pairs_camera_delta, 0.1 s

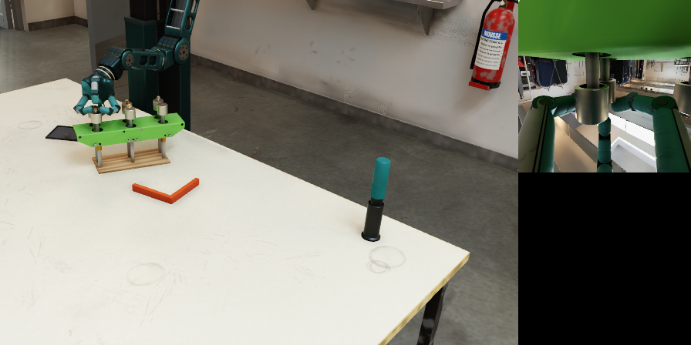R -451 -177 1631, 14 61 -78, 90 -42 -16, 21, tips 0 -19 136, 17 10 136, -15 9 136. Base. Camera 1572, 5 -89 -46

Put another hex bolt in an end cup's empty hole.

position x=+0 y=-3 z=-1 grip=+5 thumb thumb_x=+0 thumb_y=-2 thumb_z=+1 index index_x=+3 index_y=+2 index_z=+1 middle middle_x=-1 middle_y=+0 middle_z=+0 | base forward=+0 left=+0 turn_left=+0.0
